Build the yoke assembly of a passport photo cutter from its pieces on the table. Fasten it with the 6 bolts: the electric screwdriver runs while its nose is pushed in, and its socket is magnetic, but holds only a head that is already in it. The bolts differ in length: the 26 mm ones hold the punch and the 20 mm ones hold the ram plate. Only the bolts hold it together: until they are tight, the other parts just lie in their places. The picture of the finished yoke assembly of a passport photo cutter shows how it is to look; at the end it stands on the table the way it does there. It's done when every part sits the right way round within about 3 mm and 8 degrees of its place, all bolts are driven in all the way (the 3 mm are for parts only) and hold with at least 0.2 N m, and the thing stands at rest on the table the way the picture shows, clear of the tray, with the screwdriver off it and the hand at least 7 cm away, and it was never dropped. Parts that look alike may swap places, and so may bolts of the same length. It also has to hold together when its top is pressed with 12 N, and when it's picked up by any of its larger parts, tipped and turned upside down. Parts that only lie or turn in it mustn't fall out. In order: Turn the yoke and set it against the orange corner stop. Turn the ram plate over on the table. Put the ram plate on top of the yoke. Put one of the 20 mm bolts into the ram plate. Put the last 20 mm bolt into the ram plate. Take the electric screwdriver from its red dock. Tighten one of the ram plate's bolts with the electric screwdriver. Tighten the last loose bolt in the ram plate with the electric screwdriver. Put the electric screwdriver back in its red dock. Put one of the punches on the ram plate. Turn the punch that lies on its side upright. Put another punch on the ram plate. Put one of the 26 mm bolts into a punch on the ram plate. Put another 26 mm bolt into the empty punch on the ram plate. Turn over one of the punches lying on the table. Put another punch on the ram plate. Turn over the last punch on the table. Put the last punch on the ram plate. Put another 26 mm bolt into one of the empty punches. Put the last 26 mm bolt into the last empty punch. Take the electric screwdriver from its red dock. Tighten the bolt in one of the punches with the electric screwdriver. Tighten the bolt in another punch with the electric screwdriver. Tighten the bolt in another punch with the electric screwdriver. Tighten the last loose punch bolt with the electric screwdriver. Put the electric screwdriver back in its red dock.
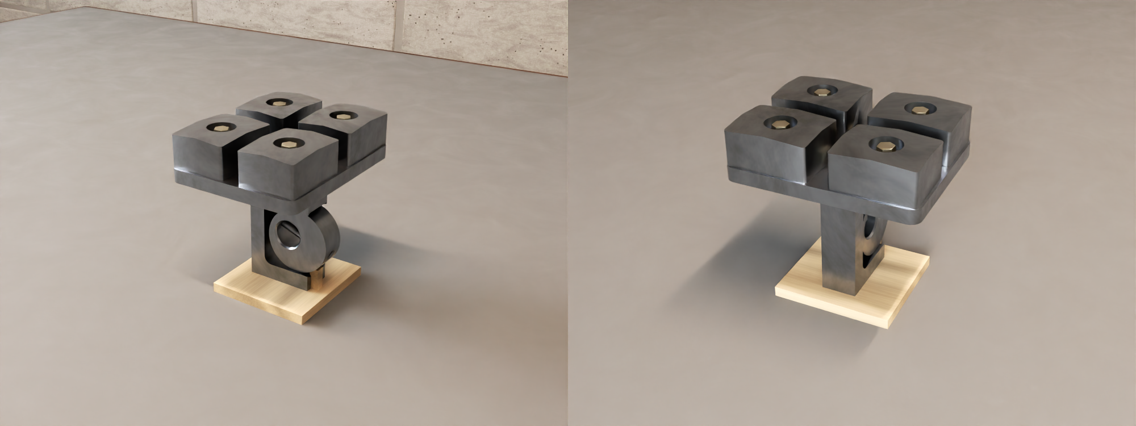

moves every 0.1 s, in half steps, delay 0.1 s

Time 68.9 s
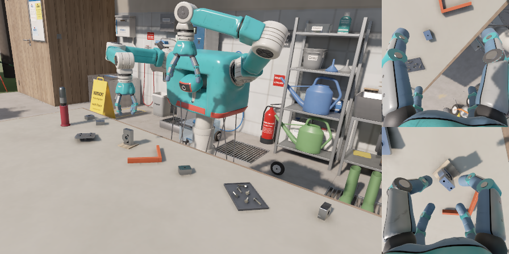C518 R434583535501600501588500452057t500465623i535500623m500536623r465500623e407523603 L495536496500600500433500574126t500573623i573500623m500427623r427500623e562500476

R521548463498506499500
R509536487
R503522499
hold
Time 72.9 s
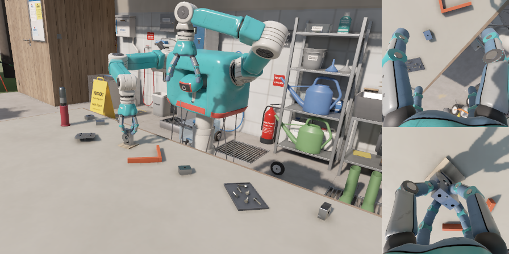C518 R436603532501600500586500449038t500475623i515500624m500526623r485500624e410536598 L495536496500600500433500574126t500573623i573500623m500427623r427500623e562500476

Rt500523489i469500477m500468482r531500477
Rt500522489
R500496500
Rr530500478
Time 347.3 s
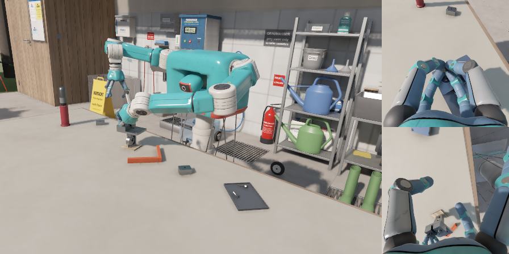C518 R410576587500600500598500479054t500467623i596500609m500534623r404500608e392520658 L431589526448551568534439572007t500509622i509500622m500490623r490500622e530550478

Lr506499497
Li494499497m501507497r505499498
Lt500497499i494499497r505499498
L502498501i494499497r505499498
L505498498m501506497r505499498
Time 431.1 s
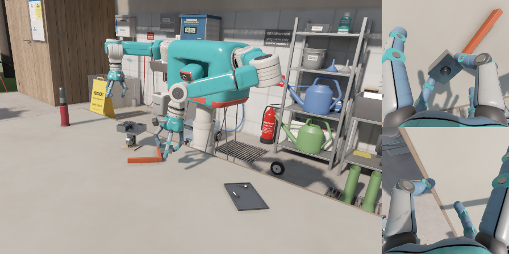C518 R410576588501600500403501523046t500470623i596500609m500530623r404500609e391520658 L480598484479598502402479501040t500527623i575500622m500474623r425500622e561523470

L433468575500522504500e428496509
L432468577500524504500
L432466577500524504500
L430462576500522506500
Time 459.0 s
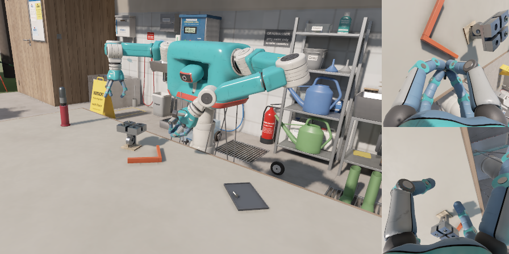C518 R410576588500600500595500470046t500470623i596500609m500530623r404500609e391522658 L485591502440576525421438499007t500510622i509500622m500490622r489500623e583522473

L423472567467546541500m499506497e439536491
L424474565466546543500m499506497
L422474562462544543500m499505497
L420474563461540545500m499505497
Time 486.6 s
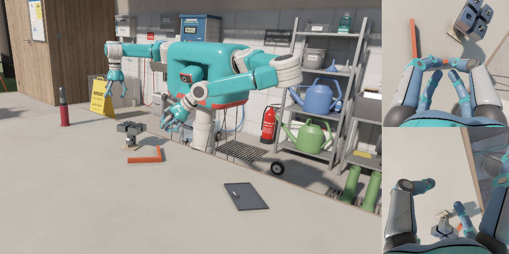C518 R410576588501600500595500470046t500470623i596500609m500530623r404500609e391522658 L480586502439576525435435540018t500515623i515500623m500485623r484500624e579522472

L571518422518456464500
L573516423516456465500
L574514426513454466500e528474511
L575514428511452466500
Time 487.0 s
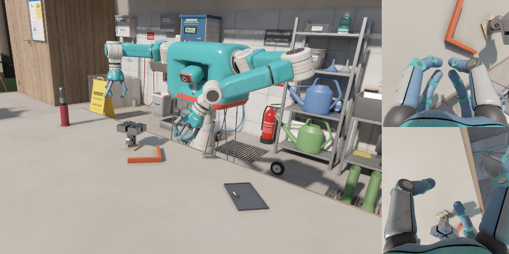C518 R410576588501600500595499470046t500470623i596500609m500530623r404500609e391523658 L496590485453586519413452506018t500515623i515500623m500485623r484500624e588517475

L574514430510452468500
L574518430508452469500
L571518427505450470500
L571520427503450471500
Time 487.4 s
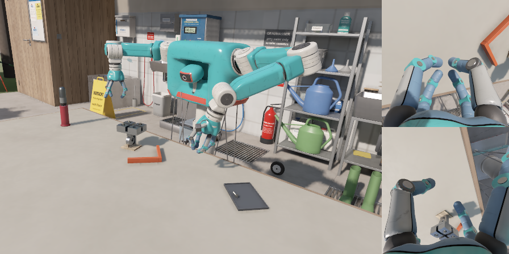C518 R410576588501600500595499470046t500470623i596500609m500530623r404500609e391522658 L513595470470594512408474470018t500515623i515500623m500485623r484500624e593513477

L572520425500450472500
L570520424497448473500
L569522426495448474500
L565524433494454476500
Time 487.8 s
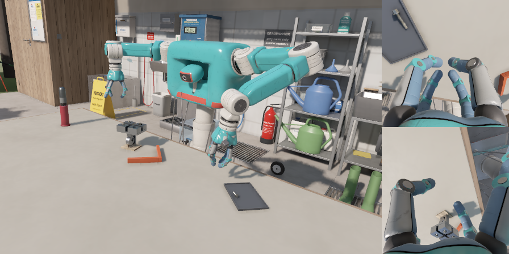C518 R410576588501600500595500470046t500470623i596500609m500530623r404500609e391522658 L528600453486599505423493436018t500515623i515500623m500485623r484500624e594513477

L554526444495460481500
L533528464496474488500
L514530486
L503520497e489506496
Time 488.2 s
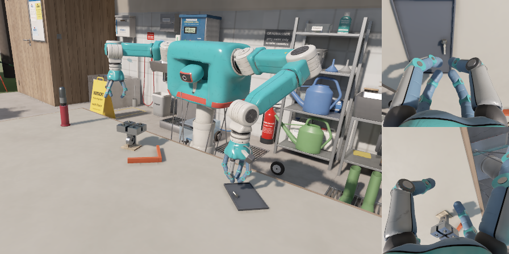C518 R410576588501600500595500470046t500470623i596500609m500530623r404500609e391522658 L540606441500600501444500417018t500515623i515500623m500485623r484500624e592516476

hold
hold
hold
hold
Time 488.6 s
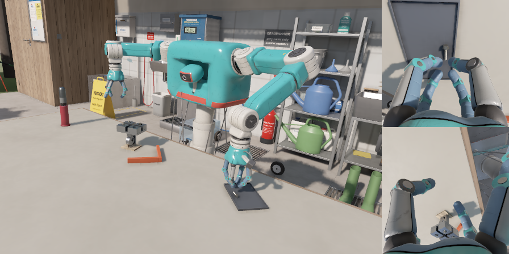C518 R410576588501600500595500470046t500470623i596500609m500530623r404500609e391522658 L540609441500600500444500417018t500515623i515500623m500485623r484500624e591517475

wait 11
L501500498
L502504488
L503508480
L504514474
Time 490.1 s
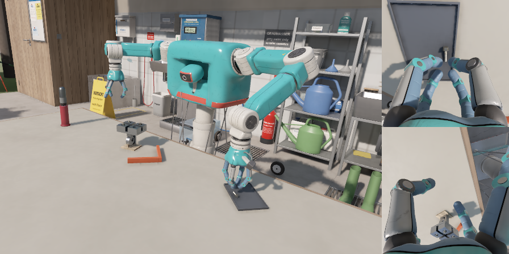C518 R410576588501600500595500470046t500470623i596500609m500530623r404500609e391522658 L540610439500600500444500417018t500515623i515500623m500485623r484500624e590518475

L505520476
L505520487
L501516496
L502510501
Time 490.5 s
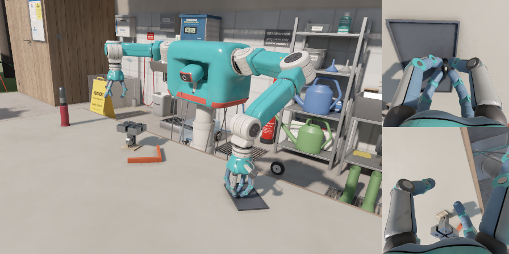C518 R410576588501600500595500470046t500470623i596500609m500530623r404500609e391522658 L541614435500600500444500417018t500515623i515500623m500485623r484500624e588521474

L502506501
L499504502
Lr499500500
L499502502t500501500
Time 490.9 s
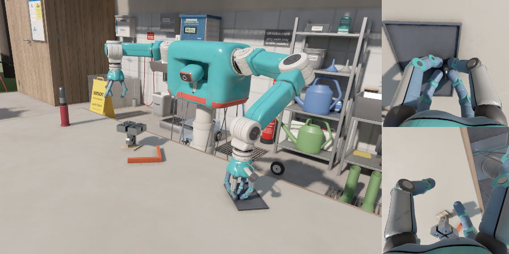C518 R410576588501600500595500470046t500470623i596500609m500530623r404500609e391522658 L542616435500600500445500417016t500514623i515500623m500485623r486500623e587522474

L502500501r498500501
L504498501t500502500r497500501
L506496502500498500500r497500501
L506496502
L506494502500496500500
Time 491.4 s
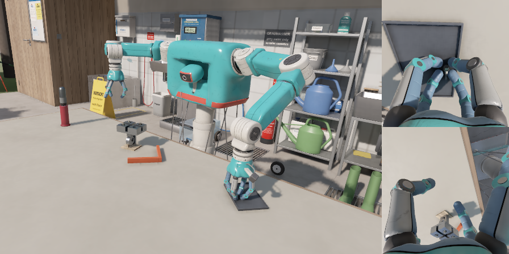C518 R410576588501600500595499470046t500470623i596500609m500530623r404500609e391522658 L542616435500600500445500417017t500516623i515500623m500485623r485500623e588522474

L501496503500492500500
L497500501500492500500t500499500
L496502499r501500500
L498504499t500496500i496500500m500505500r505500500
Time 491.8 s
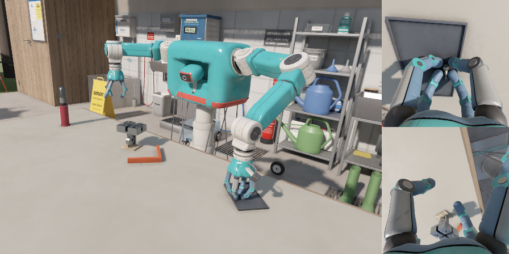C518 R410576588501600500595500470046t500470623i596500609m500530623r404500609e391522658 L542616435500600500449500414018t500516623i515500623m500485623r484500623e588522474

Lt500496500
Lt500496500i496500500
L502506501t500496500i496500500m500505500r505500500
Lt500501500i496500500m500499500
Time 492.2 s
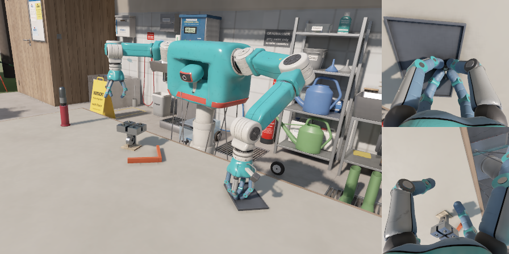C518 R410576588501600500595499470046t500470623i596500609m500530623r404500609e391522658 L542616435500600500449500414010t500512623i512500623m500489623r488500623e587522474

L502506501t500500499i499500500m500501500r501500500
Lt500496498i495500497m500506497r505500497
Lt500494498i493500496m500508496r507500496
Lt500495498
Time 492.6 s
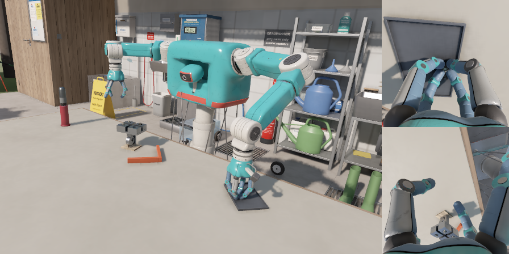C518 R410576588501600500595499470046t500470623i596500609m500530623r404500609e391522658 L542616435500600500449500414009t500511622i511500623m500489623r489500623e587522474

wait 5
Lr506500497
Lt500498499i497500499m500503499r503500499
Lt500501500i501500500m500499500r499500500
Lt500502500i502500500m500498500r498500500
Lt500503500i503500500m500497500r497500500
Lt500503500i503500500m500497500r497500500
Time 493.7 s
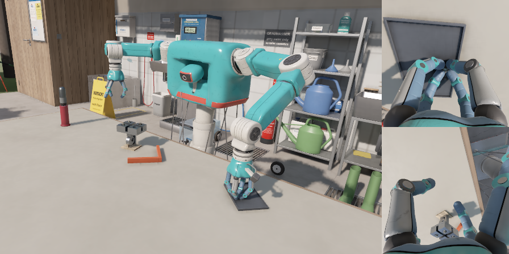C518 R410576588501600500595499470046t500470623i596500609m500530623r404500609e391522658 L542617435500600500449500414009t500511622i511500622m500489622r489500622e587523474

hold
L502498507500500500500t500503501i503500501m500497501r497500501
L501488513
L499476519t500502501
L498462523
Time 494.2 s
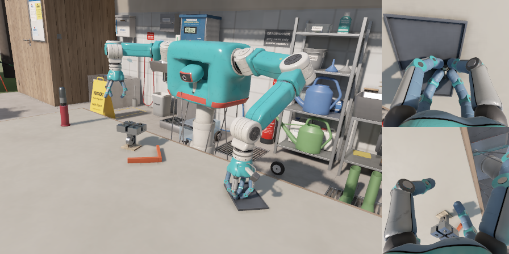C518 R410576588501600500595500470046t500470623i596500609m500530623r404500609e391522658 L542616436500600500449500414014t500514622i513500622m500487622r486500622e588522474

L498462523
L500470517i501500500m500499500
L498480510
Lr499500500
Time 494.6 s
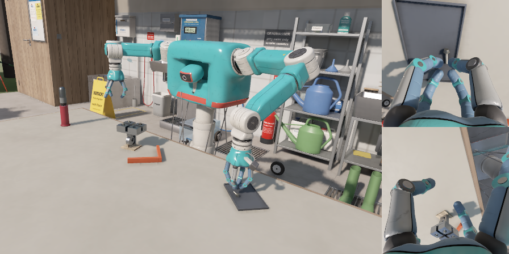C518 R410576588501600500595500470046t500470623i596500609m500530623r404500609e391522658 L541610440500600500449500414016t500515623i514500623m500486623r486500623e592517476

hold
hold
hold
hold
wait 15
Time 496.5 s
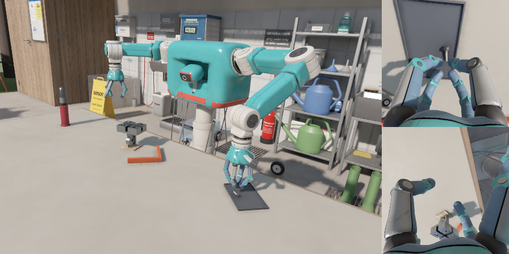C518 R410576588501600500595500470046t500470623i596500609m500530623r404500609e391522658 L541609441500600500449500414016t500515623i515500623m500485623r485500623e592517476

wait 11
L502502494500498500500
L502510484
L504518478500498500500
L505522476500496500500
L504520484
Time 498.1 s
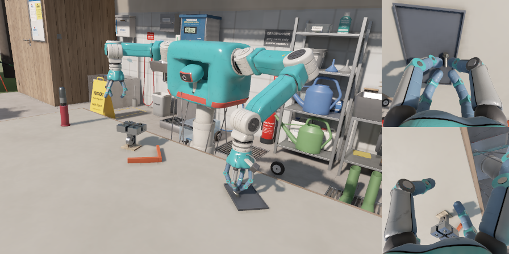C518 R410576588501600500595500470046t500470623i596500609m500530623r404500609e391522658 L542611438500600500450500413016t500515623i515500623m500485623r485500623e590519475

L502516494
L502510501
L502506501
L500502500
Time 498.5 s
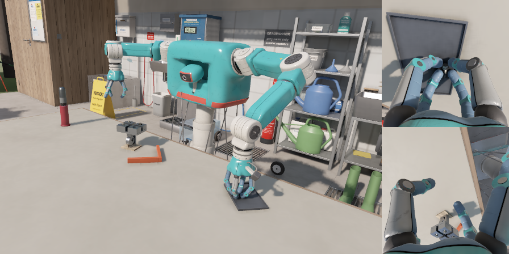C518 R410576588501600500595500470046t500470623i596500609m500530623r404500609e391522658 L542616436500600500451500413016t500515623i515500623m500485623r485500623e588522474

L500502500
hold
L502502501t500501501i501500501m500499501r500500501
Lt500498501i498500501m500502501r502500501
L502504501t500496501i496500501m500504501r504500501
Lt500495500m500505500r505500500
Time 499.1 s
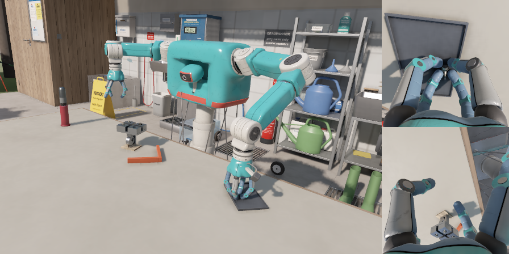C518 R410576588501600500595499470046t500470623i596500609m500530623r404500609e391522658 L542616435500600500451500413015t500514623i514500623m500485623r485500623e588522474

Lt500495500i495500500m500505500r505500500
Lt500495500i494500500m500506500r506500500
Lt500500499i496500500m500501500r501500500
Lt500496498i495500497m500506497r506500497
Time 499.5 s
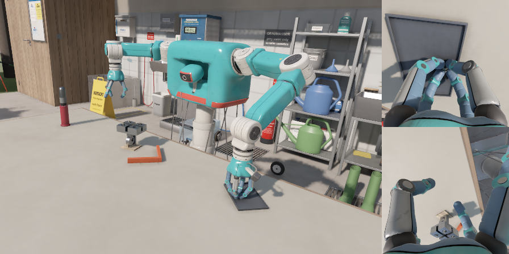C518 R410576588501600500595499470046t500470623i596500609m500530623r404500609e391522658 L542616435500600500451500413008t500510624i511500624m500489624r489500624e588522474

Lt500494496i492500495m500509495r509500495
hold
Li493500496m500508496r508500496
hold
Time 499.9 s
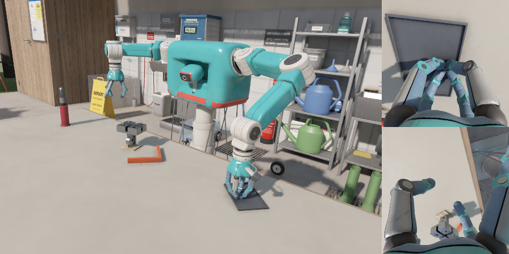C518 R410576588501600500595499470046t500470623i596500609m500530623r404500609e391522658 L542616435500600500451500413006t500509623i510500623m500490623r490500623e588522474

L502502501
L504486501
L497468507499504502500
L475454527501518509500
L451454550504534517500
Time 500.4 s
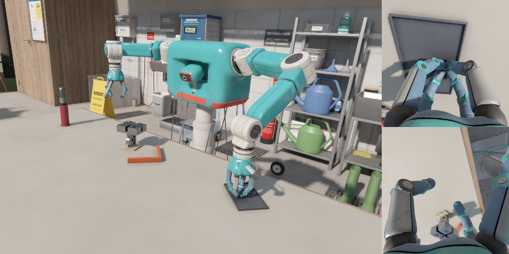C518 R410576587501600500595500470046t500470623i596500609m500530623r404500609e391522658 L542614436500600500450500413006t500509623i510500623m500490623r490500623e589521475

L436464561507544522500
L427472566506548524500
L425472567503550525500e496492499
L426472570500550528500
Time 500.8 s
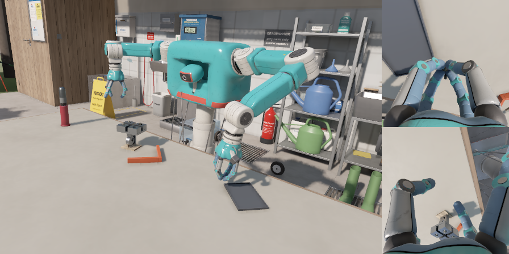C518 R410576588501600500595500470046t500470623i596500609m500530623r404500609e391522658 L528606448486599505427493432006t500509623i510500623m500490623r490500623e591518475

L426472570499548530500
L426476570497548529500
L423472567495548530500
L424474569492546531500
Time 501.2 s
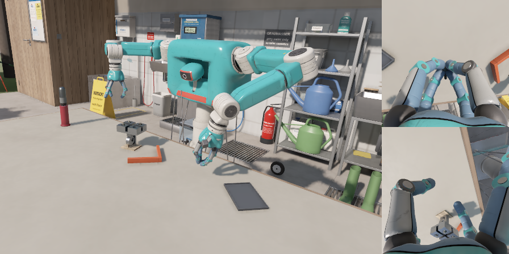C518 R410576588501600500595499470046t500470623i596500609m500530623r404500609e392521658 L511601463469594513410476463006t500509623i510500623m500490623r490500623e590518475

L423476571490544532500e477510493
Re500506500 L421476570489544534500
L422474569487544534500
L425476567485542533500e467522491
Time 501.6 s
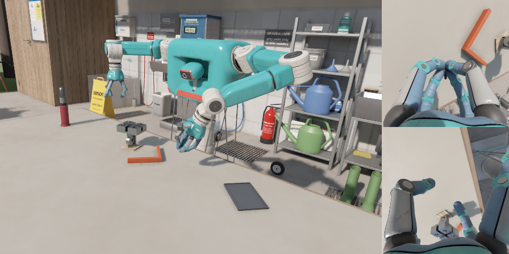C518 R410575588500600500595500470046t500470623i596500609m500530623r404500609e392521658 L494596477453586519412452496006t500509623i510500623m500490623r490500623e585521473

L424472563482540536500
L427476566482538536500
L426474570479536537500
L427476573477536538500
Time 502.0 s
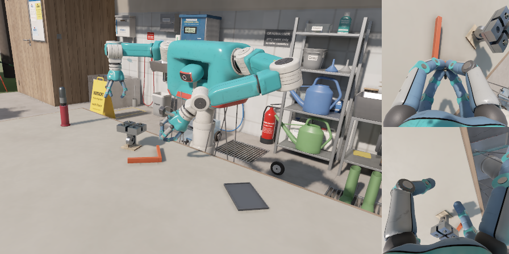C518 R410576588501600500595499470046t500470623i596500609m500530623r404500609e391522658 L477591491439575525431434529006t500509623i510500623m500490623r490500623e577526472

L427476568477534538500e447528499
L427476566477532538500
L425474567474530539500
L425474567472528540500t500495498
